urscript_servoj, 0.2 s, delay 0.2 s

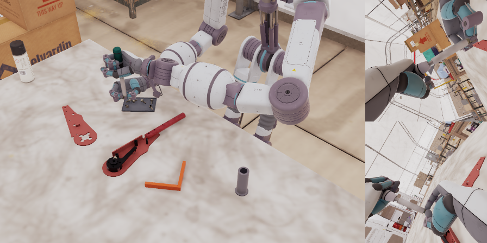R joints -5 15 -3 112 -22 2 133, 593 -202 945, 68 72 15, 73 -68 -5, 0, tips 20 49 133, 28 68 135, 9 55 88. L joints 74 28 -87 108 -49 -15 27, 662 -229 1108, 88 -48 0, 48 87 -9, 0, tips 47 -77 128, 30 -51 80, 7 -50 80. Torso joints 546. Base. Camera 1337 900 1970, -52 -54 -66, -70 71 -3
servoj([-0.0905, 0.2630, -0.0509, 1.9542, -0.3900, 0.0419, 2.3277]) # right
rq_move(255) # right
set_thumb([0.020, 0.049, 0.133]) # right
set_index([0.028, 0.068, 0.135]) # right
set_middle([0.009, 0.055, 0.088]) # right
servoj([1.2984, 0.4956, -1.5230, 1.8798, -0.8567, -0.2602, 0.4724]) # left
rq_move(255) # left
set_thumb([0.047, -0.077, 0.128]) # left
set_index([0.030, -0.051, 0.080]) # left
set_middle([0.007, -0.050, 0.080]) # left
set_torso([0.546])
set_base([0.000, 0.000, 0.0000])

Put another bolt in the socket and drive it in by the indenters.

servoj([-0.0909, 0.2669, -0.0534, 1.9591, -0.3894, 0.0334, 2.3288]) # right
set_thumb([0.026, 0.052, 0.132]) # right
set_index([0.028, 0.064, 0.133]) # right
servoj([1.2882, 0.4951, -1.5094, 1.8838, -0.8724, -0.2606, 0.4685]) # left
set_thumb([0.046, -0.080, 0.126]) # left
set_index([0.031, -0.059, 0.074]) # left
set_middle([0.008, -0.050, 0.078]) # left
